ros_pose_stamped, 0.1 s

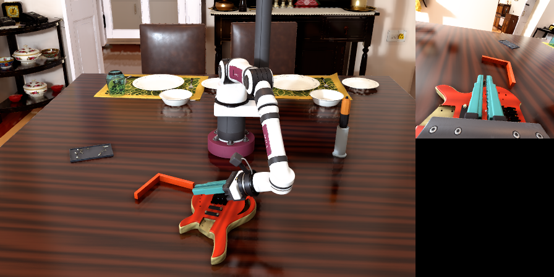R 409 -86 833, -33 -88 -35, -94 32 11, 6. Camera 1430 4 1467, -90 -6 -42, -6 100 -1
pose: {position: {x: 0.4093, y: -0.0862, z: 0.8328}, orientation: {x: 0.503, y: -0.648, z: 0.297, w: 0.488}}
gripper: {position: 0.0061}

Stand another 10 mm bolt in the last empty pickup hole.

pose: {position: {x: 0.4198, y: -0.0600, z: 0.8265}, orientation: {x: 0.495, y: -0.632, z: 0.335, w: 0.493}}
gripper: {position: 0.0034}
